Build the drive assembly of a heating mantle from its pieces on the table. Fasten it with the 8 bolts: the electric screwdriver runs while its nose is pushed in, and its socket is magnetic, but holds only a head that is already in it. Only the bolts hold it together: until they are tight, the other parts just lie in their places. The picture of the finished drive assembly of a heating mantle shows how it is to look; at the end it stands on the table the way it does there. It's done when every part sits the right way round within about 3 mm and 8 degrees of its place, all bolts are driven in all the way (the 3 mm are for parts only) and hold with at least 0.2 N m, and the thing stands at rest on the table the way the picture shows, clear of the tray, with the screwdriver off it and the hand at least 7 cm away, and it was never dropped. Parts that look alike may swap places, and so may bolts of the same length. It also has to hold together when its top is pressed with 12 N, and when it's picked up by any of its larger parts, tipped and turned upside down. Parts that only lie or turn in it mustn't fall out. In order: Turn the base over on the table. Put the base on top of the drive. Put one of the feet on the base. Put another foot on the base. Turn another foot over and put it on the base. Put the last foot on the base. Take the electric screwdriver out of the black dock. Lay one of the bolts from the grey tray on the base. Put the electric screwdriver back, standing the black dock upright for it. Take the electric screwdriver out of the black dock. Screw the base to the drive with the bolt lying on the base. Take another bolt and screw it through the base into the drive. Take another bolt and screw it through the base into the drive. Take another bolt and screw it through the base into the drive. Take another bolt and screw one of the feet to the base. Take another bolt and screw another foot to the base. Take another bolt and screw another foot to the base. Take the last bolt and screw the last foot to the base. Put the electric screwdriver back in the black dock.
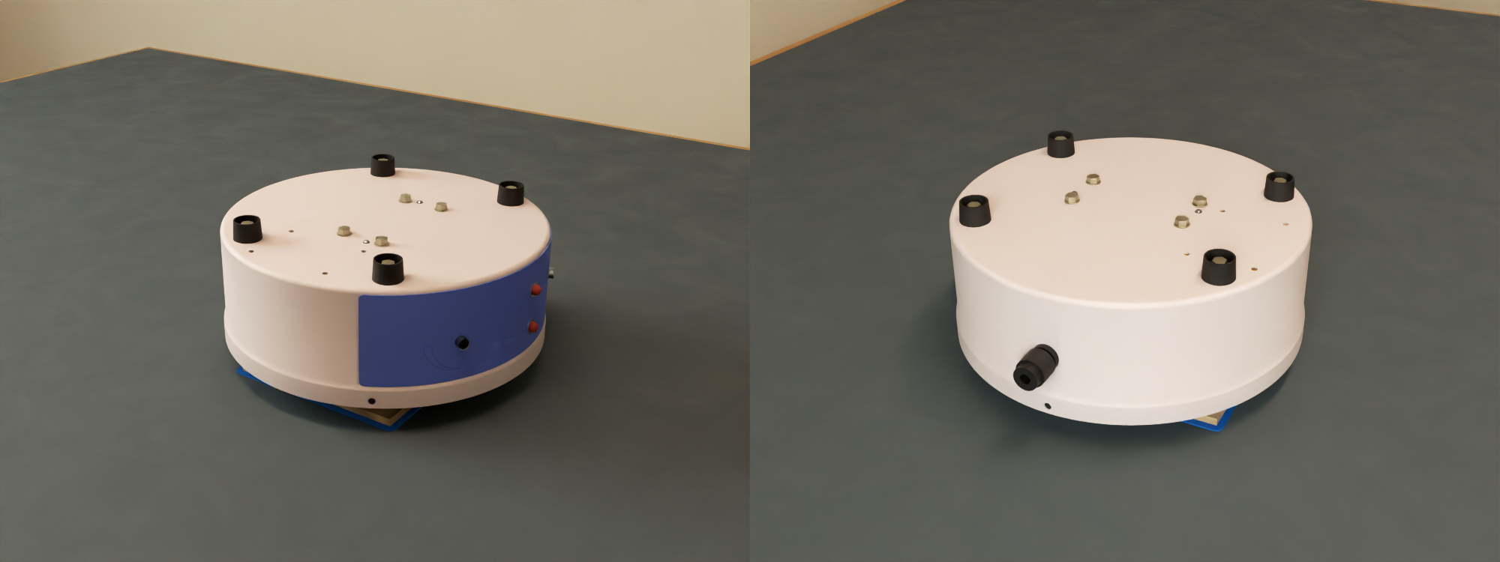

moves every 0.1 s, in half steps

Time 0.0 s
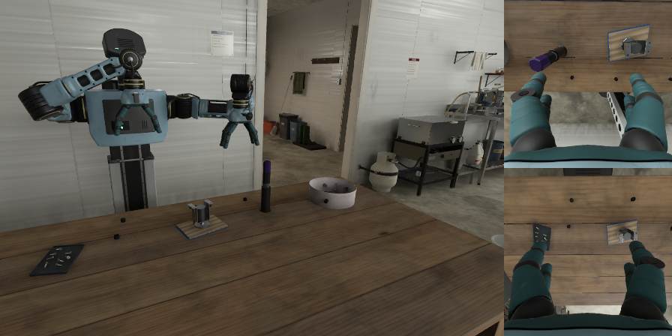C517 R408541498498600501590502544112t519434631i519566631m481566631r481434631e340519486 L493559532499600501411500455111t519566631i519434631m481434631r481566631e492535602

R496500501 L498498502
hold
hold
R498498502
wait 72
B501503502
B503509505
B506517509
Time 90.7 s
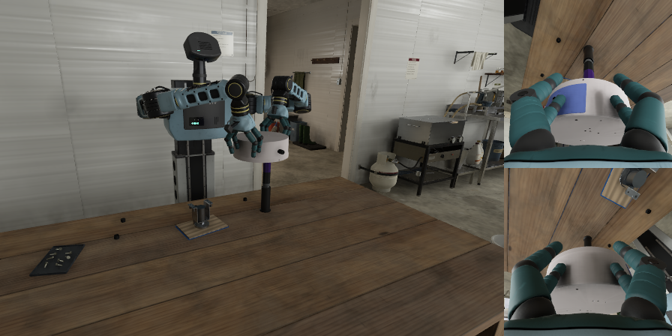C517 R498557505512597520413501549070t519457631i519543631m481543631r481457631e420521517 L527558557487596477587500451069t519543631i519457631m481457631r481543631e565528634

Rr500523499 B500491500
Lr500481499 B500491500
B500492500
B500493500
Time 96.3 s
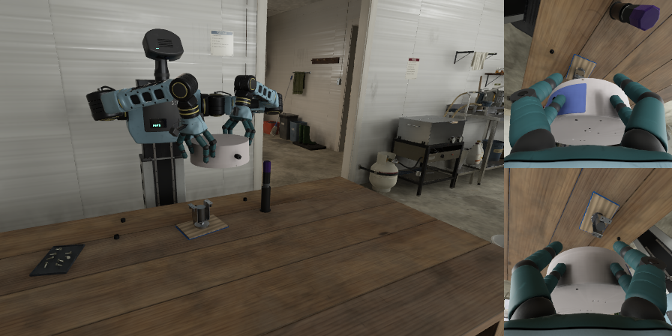C517 R461557486513597520413501549070t519457631i519543631m481543631r481457631e383521498 L490558539487596477587501452069t519543631i519457631m481457631r481543631e528528616

B500497500
hold
B500499500
B500498500
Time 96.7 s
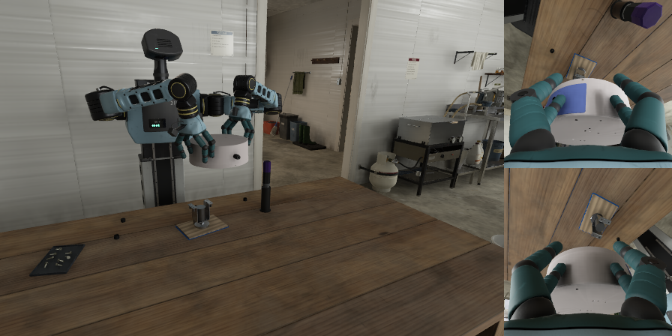C517 R460557486512597520413501549070t519457631i519543631m481543631r481457631e382521498 L489558538487596477587501452069t519543631i519457631m481457631r481543631e527528615

Rr500520498 B500497500
B500497500
B500496500
B500494500
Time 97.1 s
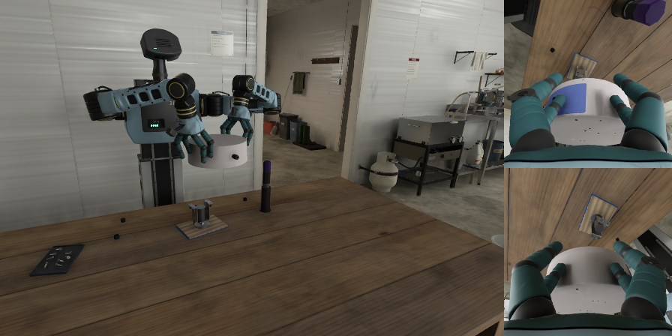C517 R459557486512597520413501549070t519457631i519543631m481543631r481457631e381521497 L488558538487596477587501452069t519543631i519457631m481457631r481543631e526528614

Rr500520497 B500492500
B500492500
Rm500480498 B500491500
Rm500480499 B500490500
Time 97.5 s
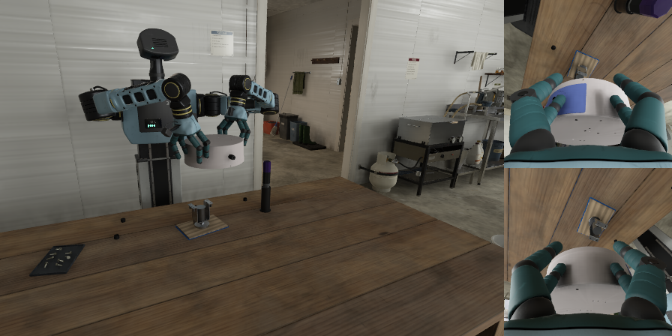C517 R456557484513597520413501549070t519457631i519543631m481543631r481457631e378521496 L485558536487596477587501452069t519543631i519457631m481457631r481543631e523528613

Rr500520498 B500490500
B500490500
B500489500
B500489500
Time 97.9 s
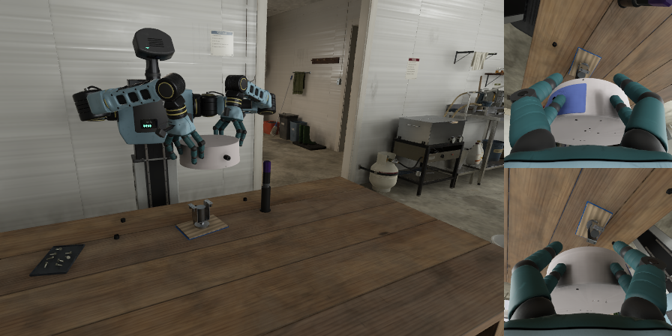C517 R452557482512597520413501549070t519457631i519543631m481543631r481457631e374521494 L481558534487596477587500451069t519543631i519457631m481457631r481543631e519528611

Rm500480498 B500489500
B500490500
B500490500
Rr500520499 B500491500
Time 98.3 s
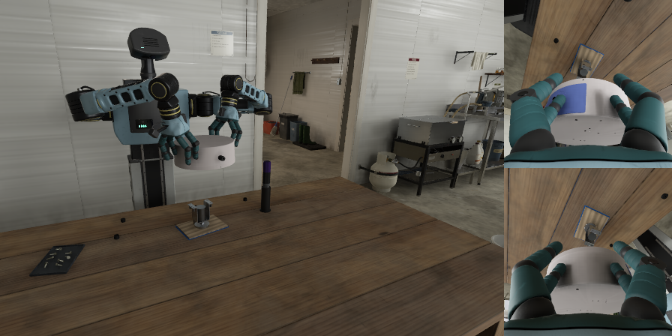C517 R448557480512597520413501549070t519457631i519543631m481543631r481457631e370521492 L477558532487596477587500451069t519543631i519457631m481457631r481543631e515528609

B500492500
B500493500
B500493500
B500494500
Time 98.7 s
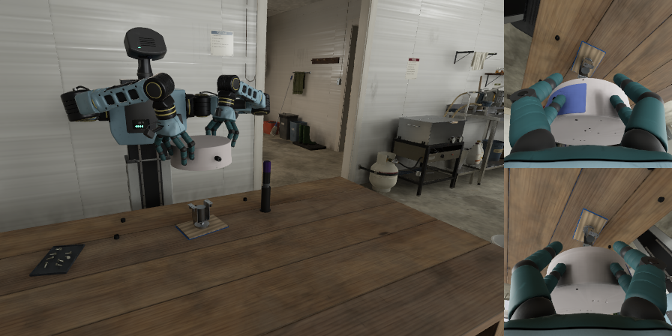C517 R445557479512597520413501549070t519457631i519543631m481543631r481457631e367521491 L474558531487596477587500452069t519543631i519457631m481457631r481543631e512528608

Rm500481498 B500496500
hold
B500499500
B500498500
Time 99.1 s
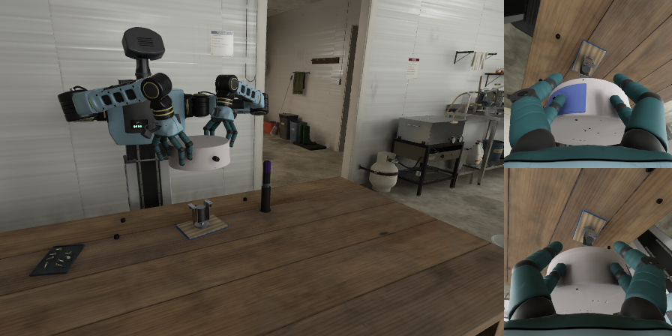C517 R444557478512597520413501549070t519457631i519543631m481543631r481457631e366521490 L473558530487596477587501452069t519543631i519457631m481457631r481543631e511528607

B500496500
B500494500
Lm500519498 B500492500
B500492500
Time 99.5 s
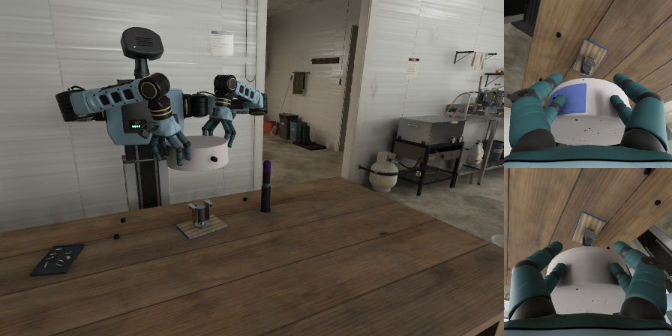C517 R442557477512597520413501549070t519457631i519543631m481543631r481457631e364521489 L471558529487596477587501452069t519543631i519457631m481457631r481543631e509528606

B500493500
hold
hold
hold
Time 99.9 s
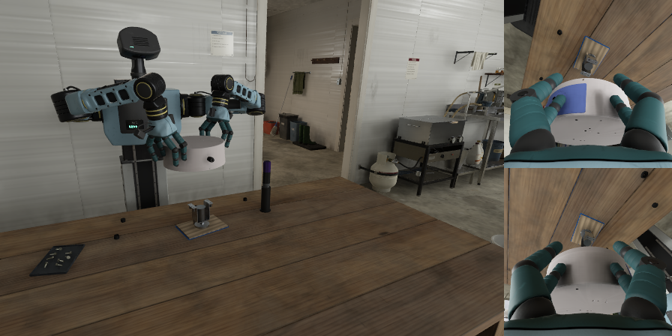C517 R440557476513597520413501549070t519457631i519543631m481543631r481457631e362521488 L469558529487596477587500452069t519543631i519457631m481457631r481543631e507528605

Rm500482497
hold
Rm500482498
hold
